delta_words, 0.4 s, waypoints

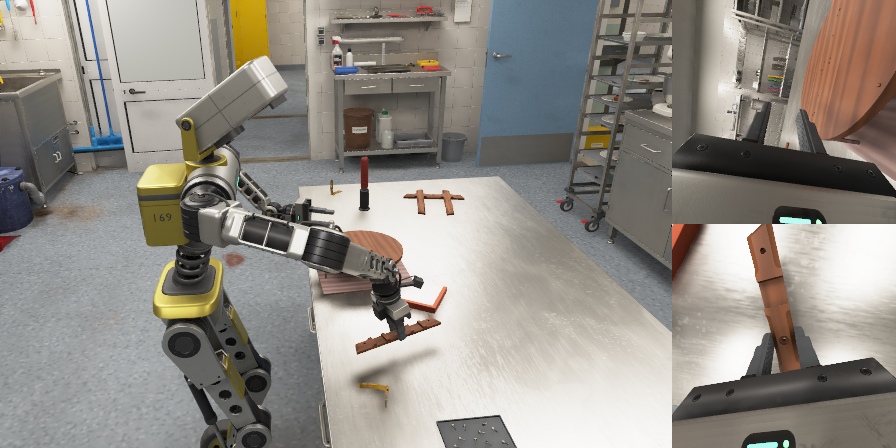R 150 875 1202, 23 96 13, 47 0 -88, 30. L -30 777 1719, 98 4 -20, -4 100 1, 36. Base. Camera 926, -1 42 91, 100 1 0

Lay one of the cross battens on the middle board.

R up 34 tipaway 0 close 30 L right 0 B500500500
